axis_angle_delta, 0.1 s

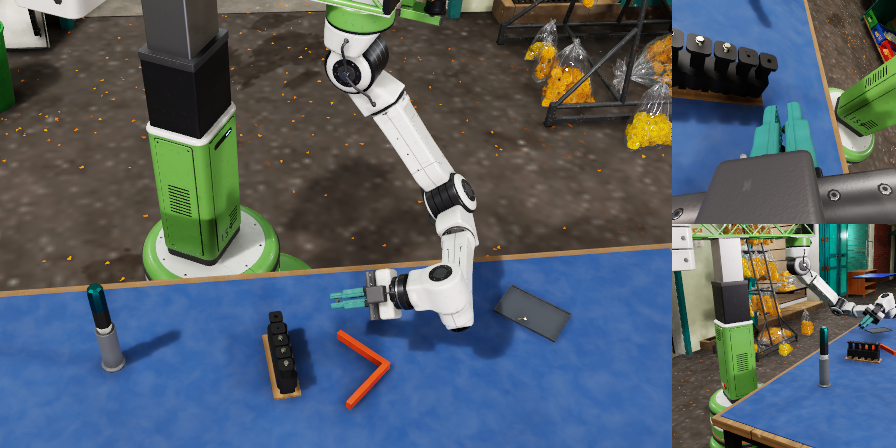R 453 -395 139, -89 -14 -43, -40 69 60, 8. Base. Camera 751 -1339 1275, -23 69 -68, 93 36 5

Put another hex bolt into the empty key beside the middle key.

position: -3.0 -2.2 0.1; rotation: -0.93 0.15 -0.35 18.8; gripper: 0.0
base: 0.0 0.0 0.0
